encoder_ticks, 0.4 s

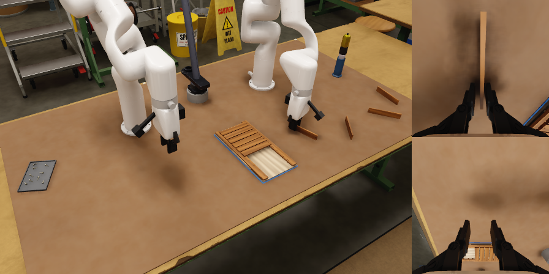R joints 35 -20 -36 139 -14 58 98, 432 -345 192, 0 0 -100, -100 -2 0, 36. L joints 35 5 -18 150 5 25 29, 413 226 30, 0 -1 -100, 28 -96 1, 18. Camera 1213 -668 900, -67 39 -64, 51 86 -1
2451,1819,1643,3635,1892,2707,3162,36,2452,2108,1839,3758,2102,2331,2376,18

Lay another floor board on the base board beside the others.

2451,1819,1643,3635,1892,2707,3162,36,2453,2108,1838,3758,2095,2329,2384,0
